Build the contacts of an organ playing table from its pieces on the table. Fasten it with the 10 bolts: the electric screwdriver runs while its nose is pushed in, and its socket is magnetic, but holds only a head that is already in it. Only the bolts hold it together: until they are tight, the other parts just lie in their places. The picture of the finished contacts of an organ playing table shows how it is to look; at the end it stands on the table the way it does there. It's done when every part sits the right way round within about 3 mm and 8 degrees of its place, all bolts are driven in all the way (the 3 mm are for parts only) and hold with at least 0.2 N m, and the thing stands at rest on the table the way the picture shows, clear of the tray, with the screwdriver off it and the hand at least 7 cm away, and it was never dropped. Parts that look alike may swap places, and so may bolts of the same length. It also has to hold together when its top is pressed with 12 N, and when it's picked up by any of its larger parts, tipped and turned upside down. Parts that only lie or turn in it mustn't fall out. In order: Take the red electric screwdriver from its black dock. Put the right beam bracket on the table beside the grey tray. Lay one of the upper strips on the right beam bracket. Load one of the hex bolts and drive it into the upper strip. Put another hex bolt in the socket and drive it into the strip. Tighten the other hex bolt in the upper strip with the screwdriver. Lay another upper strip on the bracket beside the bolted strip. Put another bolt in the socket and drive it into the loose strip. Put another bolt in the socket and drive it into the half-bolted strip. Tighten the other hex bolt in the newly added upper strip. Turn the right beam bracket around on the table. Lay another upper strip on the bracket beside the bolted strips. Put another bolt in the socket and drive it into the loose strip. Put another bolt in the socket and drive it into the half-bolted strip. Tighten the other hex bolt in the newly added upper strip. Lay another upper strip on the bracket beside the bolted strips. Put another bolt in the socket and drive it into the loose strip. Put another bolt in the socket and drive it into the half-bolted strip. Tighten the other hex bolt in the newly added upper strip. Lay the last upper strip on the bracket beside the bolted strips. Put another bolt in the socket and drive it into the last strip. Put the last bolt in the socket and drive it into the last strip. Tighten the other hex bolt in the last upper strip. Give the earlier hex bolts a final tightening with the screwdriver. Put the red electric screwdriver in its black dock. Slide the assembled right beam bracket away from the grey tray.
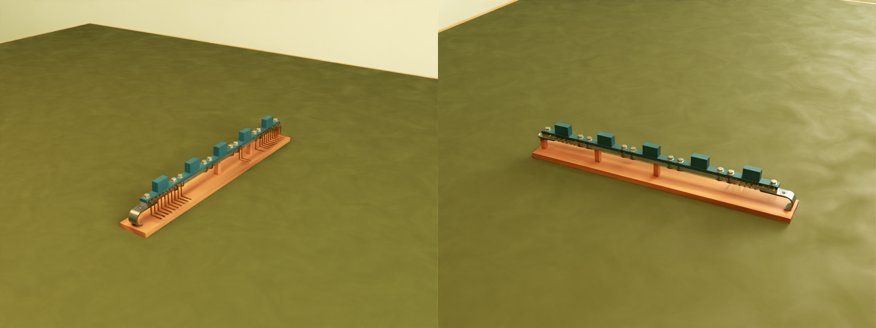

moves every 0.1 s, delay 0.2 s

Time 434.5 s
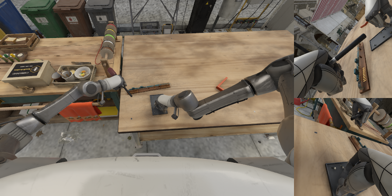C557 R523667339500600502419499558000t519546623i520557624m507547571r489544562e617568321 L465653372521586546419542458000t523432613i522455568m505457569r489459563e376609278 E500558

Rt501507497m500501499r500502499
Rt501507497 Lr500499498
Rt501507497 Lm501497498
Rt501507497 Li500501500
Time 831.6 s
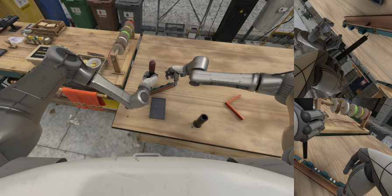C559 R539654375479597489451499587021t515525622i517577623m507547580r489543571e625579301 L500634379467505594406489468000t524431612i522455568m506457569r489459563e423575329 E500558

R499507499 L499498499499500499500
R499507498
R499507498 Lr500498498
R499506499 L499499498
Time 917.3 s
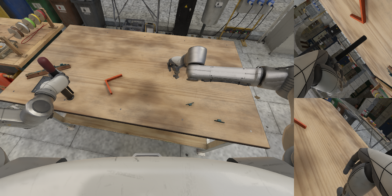C559 R539638381501600501458499591021t515525622i517577623m507547580r489543571e622574309 L386609351431507572428489431000t524431612i522455568m506457569r489459563e348538270 E500558

hold
hold
hold
Lr500498497
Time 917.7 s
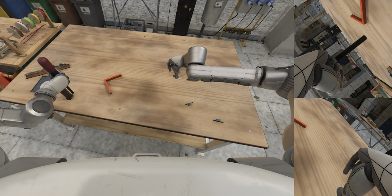C559 R538638381501600501458499591021t515525622i517577623m507547580r489543571e623574309 L386610351431507572428489431000t524431612i522455568m506457569r489459563e349538270 E500558

Li499500498
hold
hold
hold
hold
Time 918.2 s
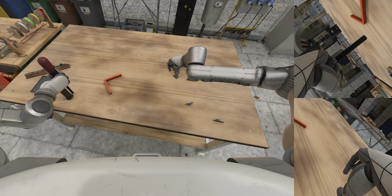C559 R538638381501600501458499591021t515525622i517577623m507547580r489543571e623574309 L386610351431507572428489431000t524431612i522455568m506457569r489459563e349538270 E500558

hold
hold
hold
hold
Li500500499
hold
Lm499493496
hold
hold
hold
hold
hold
hold
hold
Lm500492497
hold
hold
Lr500499497
hold
hold
hold
Li500500498
Lm500493496
hold
hold
hold
hold
Lm500492497
hold
hold
hold
hold
hold
Li500500499
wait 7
Lr500498497
hold
Li499500499
hold
hold
hold
R502500498501498499500t500503500i500498500
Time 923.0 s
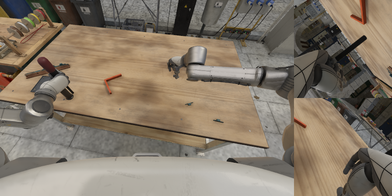C559 R538638381501600501458499591021t515525622i517577623m507547580r489543571e623574309 L386610351431507572428489431000t524431612i522455568m506457569r489459563e349538270 E500558

R504501494502494497500
R507502488503489494500t501506499i501495499m500500497r500500497
R512505481506482490500t500507498i501493498
R517508474509476488500t500499500i500499500m500500501r500500501
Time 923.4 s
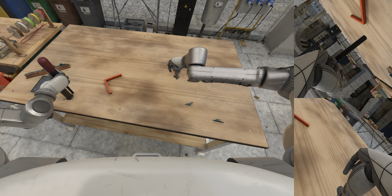C559 R539639379504600504452499588018t516527622i517575623m507547580r489543571e624574308 L386610351431507572428489431000t524431612i522455568m506457569r489459563e349538270 E500558

R521511468511472488500r500500502
R524512464512471488500t499496501 Li500500498
R526513463514471489500
R527515463515471491500
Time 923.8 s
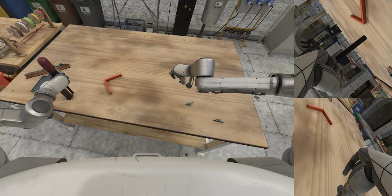C559 R547642369518596523423499564016t516528622i518573623m507547580r489543571e631571301 L386610351431507572428489431000t524431612i522455568m506457569r489459563e349538269 E500558

R528517463516471493500
R529518463516471495500
R529520463517471497500
R527522465517471498500
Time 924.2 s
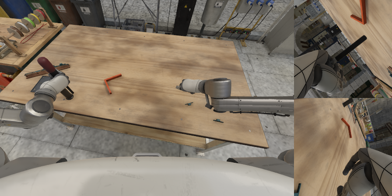C559 R558648354513584552403500525017t516528622i517573623m507547580r489543571e643570284 L386610351431507572428489431000t524431612i522455568m506457569r489459563e349538270 E500558

R526525468516473499500 Lm499493496r499499497
R523525474514478501500
R517520483510485501500
R510513491506491501500
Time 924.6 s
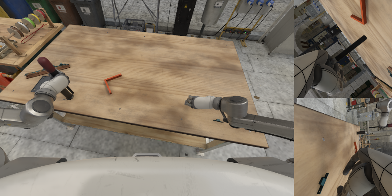C559 R568657341490569572401502484017t516528622i517573623m507547580r489543571e649578258 L386609351431507572428489431000t524431612i522455568m506457569r489459563e349538270 E500558

R504507497 Lm500492497
hold
Li500500499
hold
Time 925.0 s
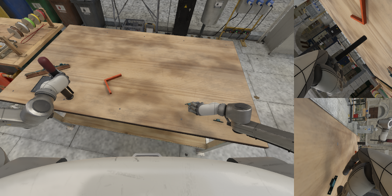C559 R571662338480563575404502473017t516528622i517573623m507547580r489543571e648586247 L386610352431507572428489431000t523431612i522455568m506457569r489459563e349538270 E500558

R501499499
Lr500498498
hold
Lr501499498
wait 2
